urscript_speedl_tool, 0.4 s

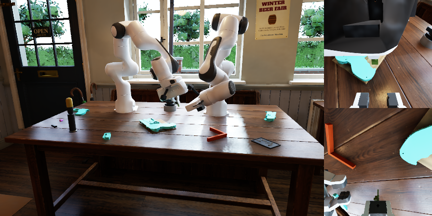R 81 304 1305, 41 91 -8, -72 38 59, 0. L 150 319 1270, -71 45 55, 55 -14 82, 23. Camera 474, -1 25 97, 100 2 0

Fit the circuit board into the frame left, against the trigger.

speedl(in_tool([0.087, 0.191, 0.007, -0.40, 0.29, 0.53]), a=5) # right
rq_move(254) # right
speedl(in_tool([0.046, -0.085, 0.064, -0.19, -0.09, 0.85]), a=5) # left
rq_move(192) # left
